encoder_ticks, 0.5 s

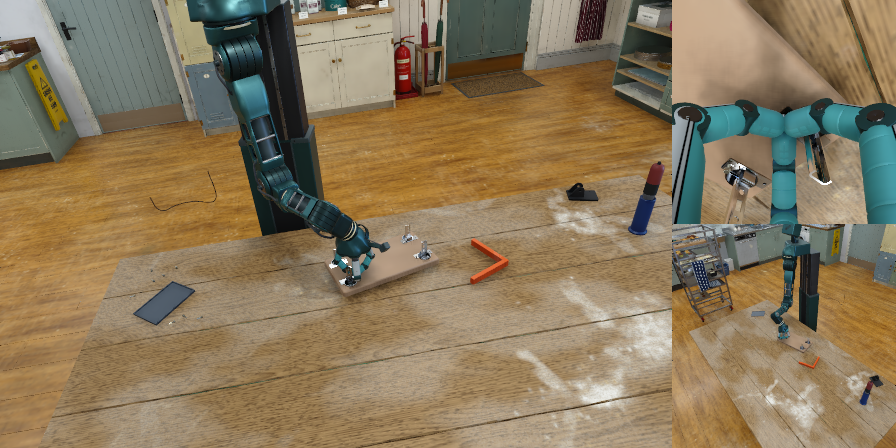R joints -41 6 93 40 -97 96, 284 274 31, 0 0 -100, 66 -75 0, 0, tips 0 -8 136, 7 4 136, -7 4 136. Torso joints 715. Base. Camera 1237 426 870, -81 -16 -56, -12 99 -11
1578,2117,3111,2508,939,3142,0,0,-8,136,7,4,136,-7,4,136,715,0,0,2048

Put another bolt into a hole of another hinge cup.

1577,2117,3102,2507,946,3136,0,0,-8,136,7,4,136,-7,4,136,715,0,0,2048
